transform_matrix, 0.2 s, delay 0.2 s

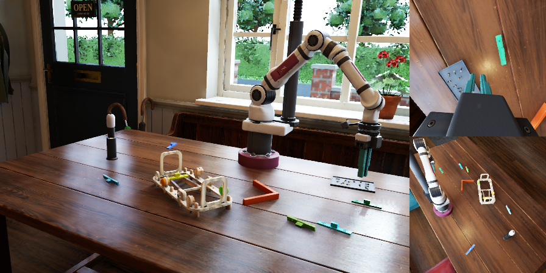R 116 412 75, 0 1 -100, 90 -43 0, 12. Camera 1375 488 471, -85 -46 -24, -49 87 3
matrix: 0.432 0.902 0.000 0.116 0.902 -0.432 0.006 0.412 0.006 -0.003 -1.000 0.075; gripper: 0.012

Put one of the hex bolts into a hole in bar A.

matrix: 0.157 0.988 -0.002 0.054 0.988 -0.157 0.002 0.426 0.002 -0.002 -1.000 0.070
